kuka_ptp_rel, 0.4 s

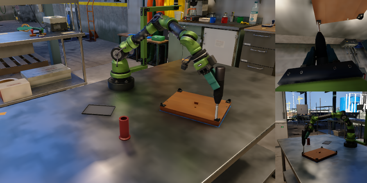R joints -33 50 -61 74 -87 -64 138, 631 46 191, 57 20 -79, -36 93 -2, 37. Camera 1079 -730 534, -71 57 -40, 63 78 -2

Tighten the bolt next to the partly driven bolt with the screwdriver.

PTP_REL {A1 2.85, A2 2.34, A3 1.25, A4 -5.28, A5 -1.42, A6 -3.24, A7 5.64}
GRIP(27.9)
